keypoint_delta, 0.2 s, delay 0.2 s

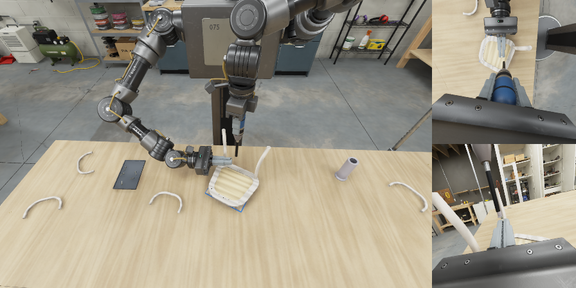R 38 589 451, 99 -10 -14, -14 0 -99, 2. L 62 416 454, 1 100 1, 38 -1 92, 35. Base. Camera 713, -1 74 67, 100 2 0

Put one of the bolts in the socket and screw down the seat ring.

R501501500500499496501499505 L490499495485500467511499531 B500500500
